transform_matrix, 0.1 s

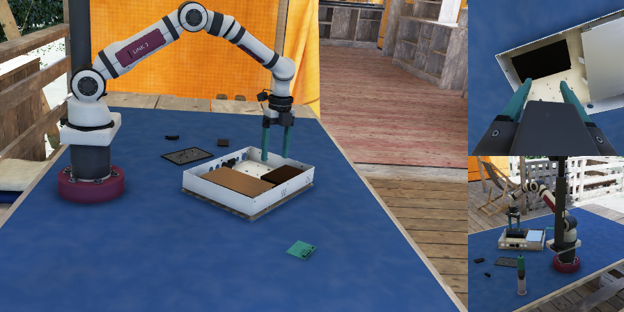R 496 87 93, 0 0 -100, -90 -44 0, 60. Camera 283 -1167 557, 7 93 -35, 100 -5 8
matrix: 0.444 -0.896 0.005 0.496 -0.896 -0.444 -0.001 0.087 0.003 -0.004 -1.000 0.093; gripper: 0.060

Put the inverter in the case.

matrix: 0.641 -0.767 0.005 0.490 -0.767 -0.641 0.000 0.092 0.004 -0.004 -1.000 0.079
